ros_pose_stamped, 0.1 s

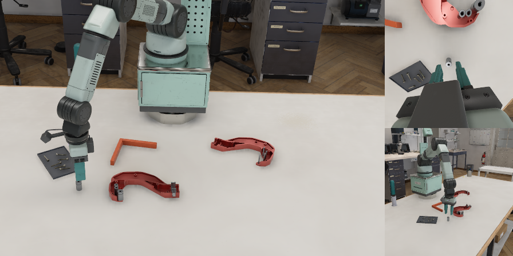R 470 -285 69, 0 0 -100, 97 24 0, 34. Camera 1730 -39 1091, -83 6 -56, 4 100 5
pose: {position: {x: 0.4697, y: -0.2851, z: 0.0687}, orientation: {x: 0.618, y: 0.786, z: -0.001, w: 0.000}}
gripper: {position: 0.0341}

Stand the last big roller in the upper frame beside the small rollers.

pose: {position: {x: 0.4687, y: -0.2852, z: 0.0635}, orientation: {x: 0.621, y: 0.784, z: 0.001, w: -0.004}}
